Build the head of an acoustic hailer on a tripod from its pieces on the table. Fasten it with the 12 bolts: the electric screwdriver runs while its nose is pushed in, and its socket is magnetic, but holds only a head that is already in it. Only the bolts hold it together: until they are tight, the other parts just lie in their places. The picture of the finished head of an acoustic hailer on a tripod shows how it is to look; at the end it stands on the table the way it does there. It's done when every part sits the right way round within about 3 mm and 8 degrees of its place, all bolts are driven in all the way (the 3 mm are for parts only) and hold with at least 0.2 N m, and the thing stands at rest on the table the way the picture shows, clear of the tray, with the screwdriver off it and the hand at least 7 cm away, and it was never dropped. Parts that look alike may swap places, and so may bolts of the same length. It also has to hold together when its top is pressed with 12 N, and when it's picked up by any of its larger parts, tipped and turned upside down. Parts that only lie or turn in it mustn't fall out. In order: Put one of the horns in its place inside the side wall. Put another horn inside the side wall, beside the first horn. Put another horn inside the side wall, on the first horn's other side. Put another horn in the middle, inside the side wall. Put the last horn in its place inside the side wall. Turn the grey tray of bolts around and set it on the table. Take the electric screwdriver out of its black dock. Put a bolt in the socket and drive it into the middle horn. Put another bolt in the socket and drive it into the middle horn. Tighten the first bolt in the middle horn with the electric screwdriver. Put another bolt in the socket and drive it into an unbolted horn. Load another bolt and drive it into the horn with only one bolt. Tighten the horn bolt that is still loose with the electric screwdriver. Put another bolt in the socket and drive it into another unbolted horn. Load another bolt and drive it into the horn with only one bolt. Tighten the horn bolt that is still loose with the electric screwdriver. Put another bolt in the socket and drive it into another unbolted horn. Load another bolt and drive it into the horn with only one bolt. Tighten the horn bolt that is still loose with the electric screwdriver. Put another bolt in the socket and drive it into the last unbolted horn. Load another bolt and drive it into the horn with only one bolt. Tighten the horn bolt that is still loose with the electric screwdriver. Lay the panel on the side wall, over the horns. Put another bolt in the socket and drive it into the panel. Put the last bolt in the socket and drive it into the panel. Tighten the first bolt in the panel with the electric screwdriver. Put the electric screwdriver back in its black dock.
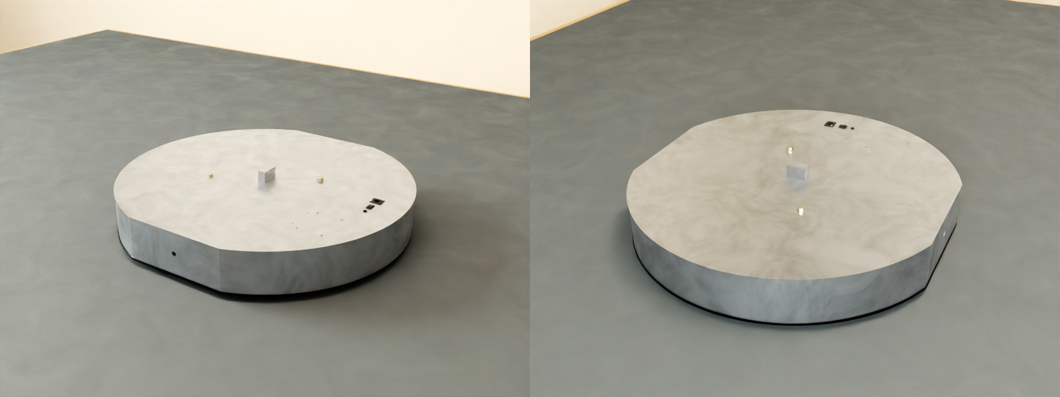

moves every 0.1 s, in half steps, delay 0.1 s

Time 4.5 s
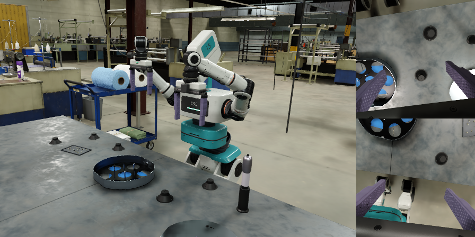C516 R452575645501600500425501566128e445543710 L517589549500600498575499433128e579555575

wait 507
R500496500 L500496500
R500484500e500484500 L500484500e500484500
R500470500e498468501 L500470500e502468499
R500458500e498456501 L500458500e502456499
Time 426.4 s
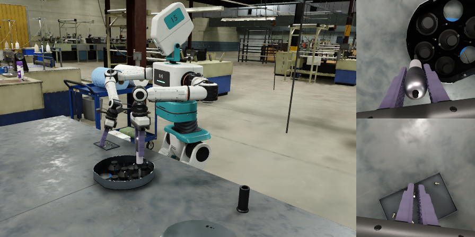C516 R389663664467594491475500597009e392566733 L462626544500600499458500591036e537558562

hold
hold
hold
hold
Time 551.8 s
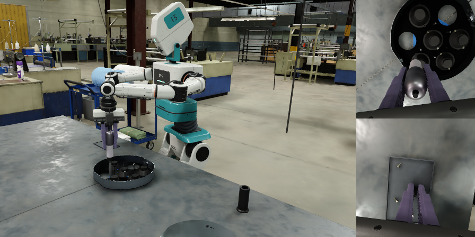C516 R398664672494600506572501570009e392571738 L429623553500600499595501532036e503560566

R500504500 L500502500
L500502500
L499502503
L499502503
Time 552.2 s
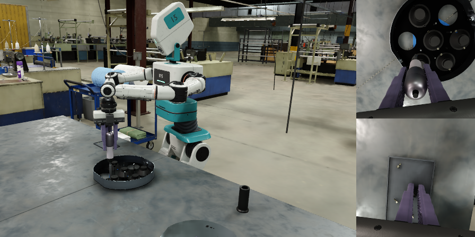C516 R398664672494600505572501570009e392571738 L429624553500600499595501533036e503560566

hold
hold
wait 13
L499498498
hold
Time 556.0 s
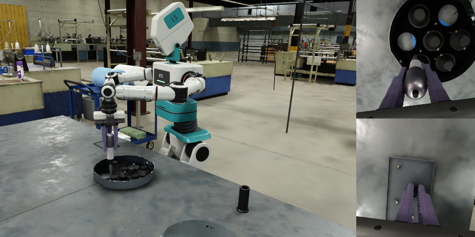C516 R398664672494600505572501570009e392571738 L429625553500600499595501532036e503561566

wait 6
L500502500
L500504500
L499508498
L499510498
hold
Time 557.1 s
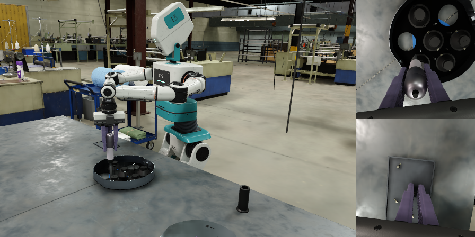C516 R398664672494600505572501570009e392571738 L429626553500600499595501533036e503561566

L500508500
hold
hold
hold
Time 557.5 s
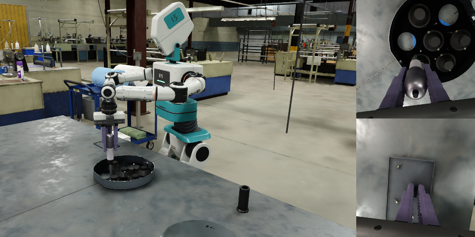C516 R398664672494600505572501570009e392571738 L429626553500600498595501533036e503561566

hold
hold
hold
hold
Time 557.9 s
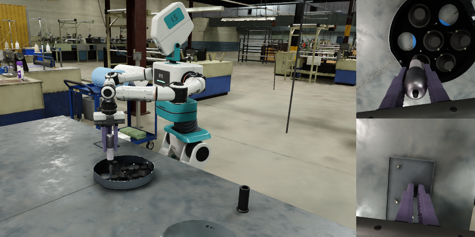C516 R398664672494600505572501570009e392571738 L429626553500600499595501533036e503561566

hold
L498502501
L498498501
hold
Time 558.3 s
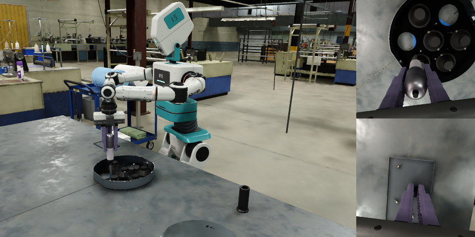C516 R398664672494600505572501570009e392571738 L429625553500600498595501533036e503561567

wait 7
R500502500500500500497
hold
hold
hold
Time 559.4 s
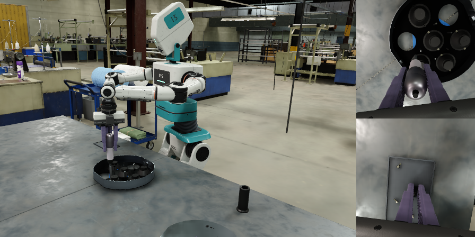C516 R398664672494600505571501570003e392571738 L429625553500600498595501533036e503561567

R500502500500500500497
hold
hold
R500502500500500500508
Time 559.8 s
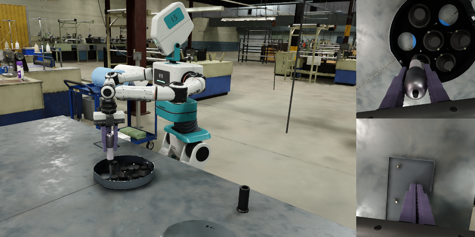C516 R398664672494600505571501570002e392571738 L429625553500600498595501532036e503561567

hold
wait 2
R500502500500500500508
hold
hold
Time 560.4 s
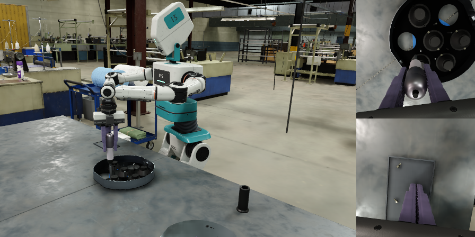C516 R398664672494600505571501570002e392571738 L429625553500600498595501532036e503561567

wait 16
R500502500500500500490
R500498500 L500496500
R500492500 L498488501
R502482496499500498500 L498470501
R506474490496500498500 L499450505
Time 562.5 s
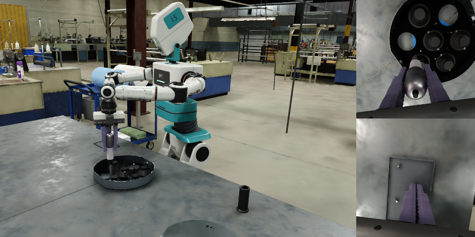C516 R398662672494600505571501570002e392571739 L429623553500600499595501532036e503560567

R516468476491498493500 L501442518
R529464459486496485500 L503440533
R544466441481496479500 L503448556
R556470430475496473500 L505458579
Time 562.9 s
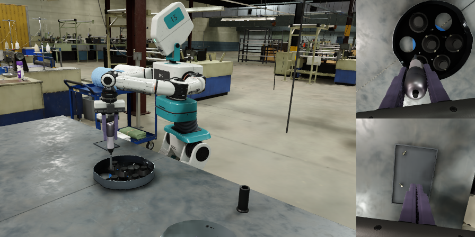C516 R404654663504600495570501571002e392570739 L429611561499600499595501533036e504555566

R563474425469496467500 L504468593
R564476424464496463500 L506474601
R564484424458496457500e508546521 L505478606
R561490427453498451500 L503478607e482484508
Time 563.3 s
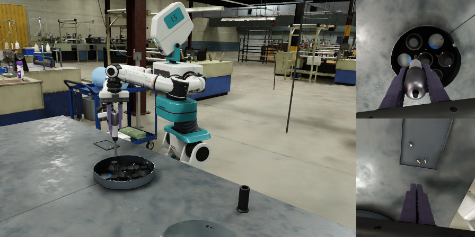C516 R418649646531590471568501574002e393577740 L431605582499600498594501533036e503554567

R559494430449498446500 L503478607
R556496434446500444500 L504478605
R548496439450502448500 L504478605
R539496449457502456500 L504480605
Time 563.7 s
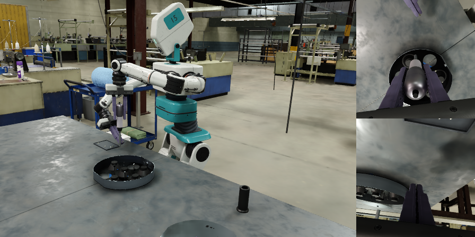C516 R430647632561555443568501574002e400597742 L432601606499600499594501533036e497550570

R530496461468500466500 L502482594
R520496474478500478500 L501482581e465474523
R509498488489502490500 L502486559e479464519
R503500498 L504492537
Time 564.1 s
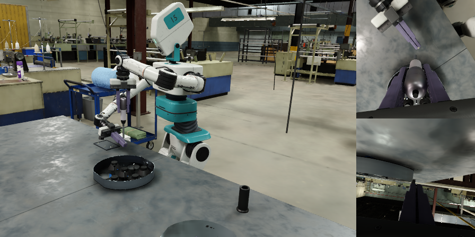C516 R434646626569532435568502573002e408608739 L433598623499600499594501533036e489545575

R503500501500500500500 L502496520
hold
hold
hold
hold
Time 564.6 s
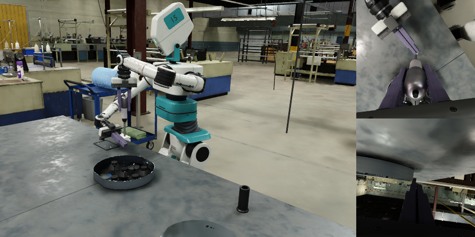C516 R435646626569532435568502573002e408608739 L433597626499600500595501533036e488544576

hold
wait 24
L503506501
L504514502
L505526501
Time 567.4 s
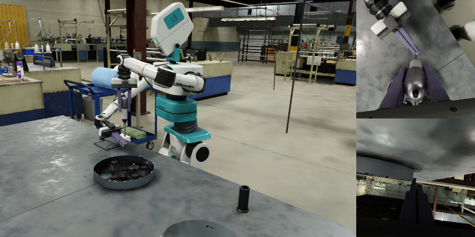C516 R435646626569532435568502573002e408608739 L433599626499600500595501533036e489545575

L505532501
L505530501
L505522501
L503512501
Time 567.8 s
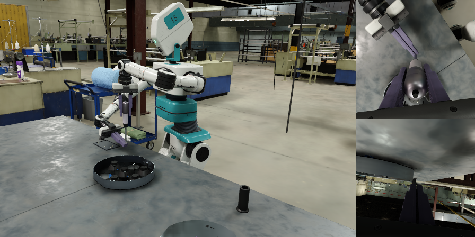C516 R435646626569532435568502573002e408608739 L434606626499600500595501533036e489548574

L502506499
L499502498500494500500
L498500497500488500500
R500498500 L502498499500486500500
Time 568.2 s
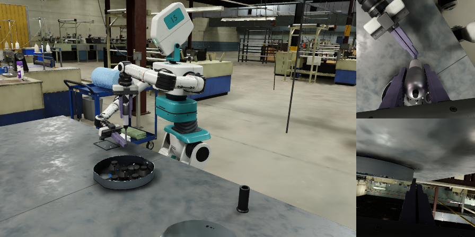C516 R434646626569532435568502573002e408608739 L434607626499600500593501537036e489549574

L507498503500486500500
L503498505497486499500
L496500505499488498500
L496500498502488499500e498492501
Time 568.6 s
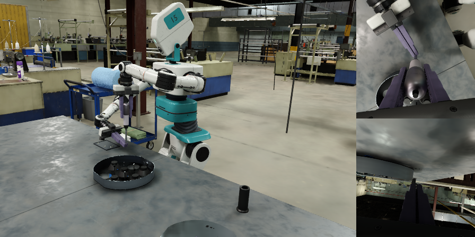C516 R435646626569532435568502573002e408608739 L434607627499600499589501546036e489548574

L501498495502486499500
L506498499500486500500
L505502504499486498500
L498500504499486498500
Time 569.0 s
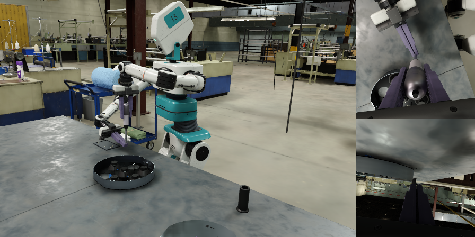C516 R435646626569532435568502573002e408607739 L435607626499600500583501555036e490547574

L496498500502486499500
L501498497502486499500
L505498497500482500500
L504498500500462500500
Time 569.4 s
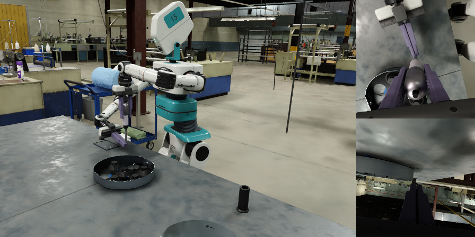C516 R435646626569532435568502573002e408607739 L434607626499600500576501565036e490547574

L498498501499440498500
L497498502499428498500
R498500501 L498498501500424500500
L500498500500422500500
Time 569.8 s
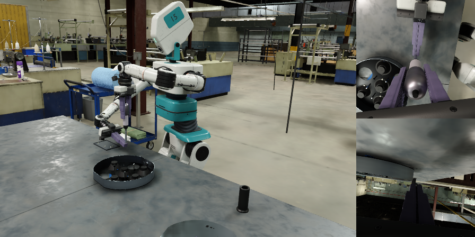C516 R434646626569532435568502573002e408607739 L433607626499600500535501594036e490546574

L500498500500422500500e504486502
L500498500500422500500
L500498500500422500500
L502498499500424500500
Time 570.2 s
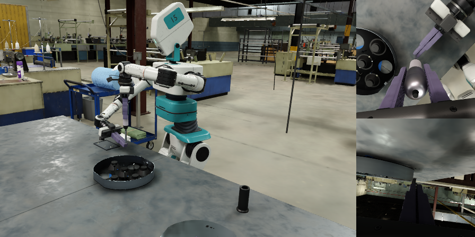C516 R434646626569532435568502573002e408608739 L433607626499600500476500597036e490544574

L502498499500434500500
L500498500500474500500
L500498500500512500500
L501500502500518500500
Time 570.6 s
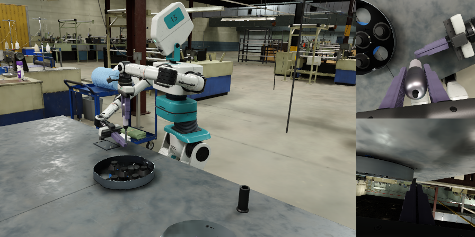C516 R434646626569532435568502573002e408608739 L433607625499600500455499589036e490543574

hold
hold
L500498500
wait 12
R500500500500500500520
hold
hold
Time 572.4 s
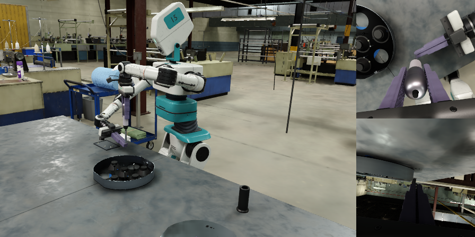C516 R434646626569532435568502573002e408608739 L433607625499600500458499591036e490543574

hold
hold
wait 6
R498500504 L500492500
R492500510 L501486497
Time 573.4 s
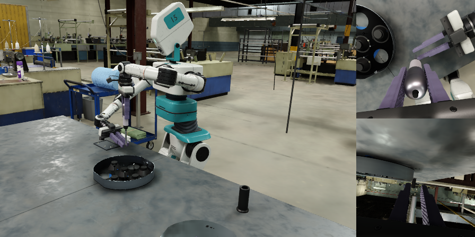C516 R434646626569532435568502573022e408608739 L433607625499600500458499591036e491543574

R484500516502498503500 L502482487
R477504523508494509500 L501482471
R467506531517490520500 L505482450
R461506540526484531500 L509486432
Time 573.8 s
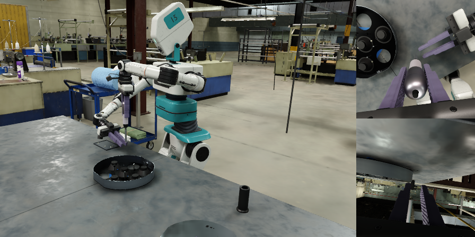C516 R430647630569538438566502575022e404603741 L433604621499600500458499591036e494543572

R451508547535478547500 L508492416e548502479
R446508553541472557500 L508498404
R440506556541470564500 L511498401
R439504555535466567503 L511498401
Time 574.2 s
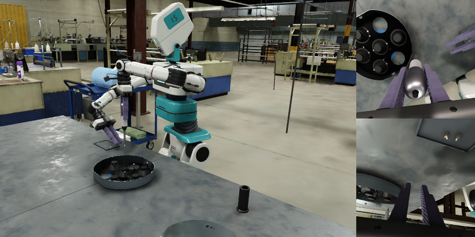C516 R419649641556575465551502586022e395585736 L435603602499600500458499591036e505545567

R444504550530460566500 L507498403
R448506545523452563494 L507496403
R451510539514444559500e497448472 L509496402
R454510532507440554487 L512496402
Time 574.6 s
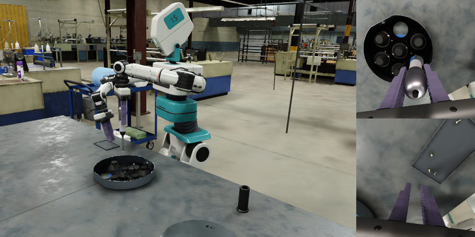C516 R407651652519598494519502598025e393571728 L437602580499600500458500591036e512547565

R455510527501438553500 L511496401
R458512523496438549500 L509498402
R464516517492446542500 L509498402
R472522512490456534500 L510504408
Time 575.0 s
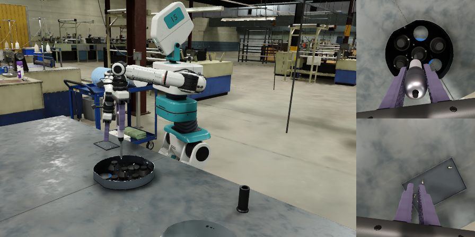C516 R396654658479597492468501595011e392566732 L439602555500600500458500591036e514548564

R481524507492470521500 L509518420
R490526503494484510503 L504534437
R497522502499494505500 L503546461
R498516501 L500550481
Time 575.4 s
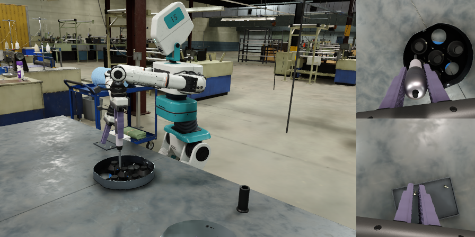C516 R393659659470594484454500589011e392569735 L441609541500600500458500591036e513551564

R500508500500500500500 L499540494
R500502500499500498496 L498528501
L499514503
R500500500500500500500
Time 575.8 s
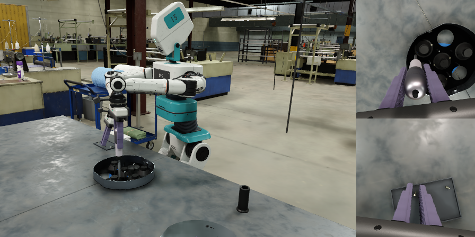C516 R392660659470594484453500589013e392569736 L440616540500600499458500591036e513554564

hold
hold
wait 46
L500498500
R500502500 L496508498
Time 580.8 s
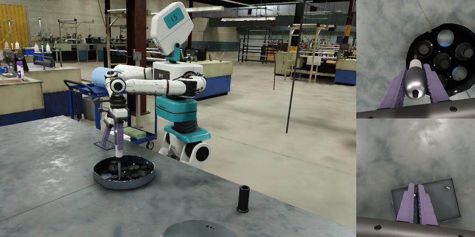C516 R392660659470594484453500588007e392569735 L441617540500600499458500591036e513554564

R497504499 L493520497
R497510499 L493524497
R499514498 L496522498
R500512500 L500516500
